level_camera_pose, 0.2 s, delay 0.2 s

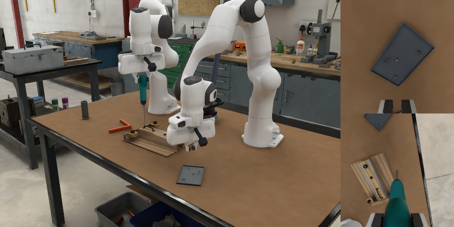R -121 322 1379, 0 100 0, -86 0 -50, 34. L 76 568 1224, -1 100 4, -91 1 -41, 11. Camera 686, 0 33 95, 100 1 0
R470581595500600500414500450034 L519642556499600504409501459011

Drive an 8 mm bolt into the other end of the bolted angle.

R470580595500600500414500450000 L520655556501600500406501466011
